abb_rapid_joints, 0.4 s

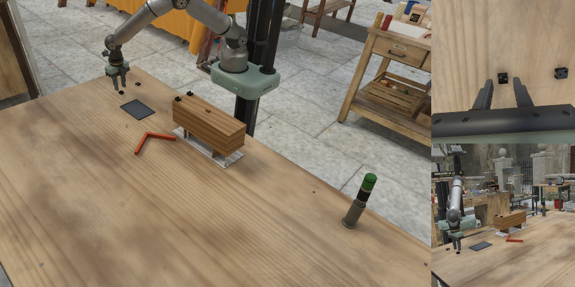R joints 13 49 -22 85 21 50 40, 573 -272 801, 0 -1 -100, -99 -16 0, 34. Torso joints 457. Base. Camera 1247 1006 1620, -57 -51 -65, -70 71 6
MoveAbsJ [12.9,49.4,-21.5,84.6,21.1,49.8,39.7], vmax, fine, tool0;
g_MoveTo 34.1;
Set_torso [457.3];
Set_base [0.0,0.0,0.0];

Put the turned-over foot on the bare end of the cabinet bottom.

MoveAbsJ [13.2,51.5,-20.7,85.0,21.8,47.3,39.3], vmax, fine, tool0;
Set_base [0.0,-0.1,0.0];
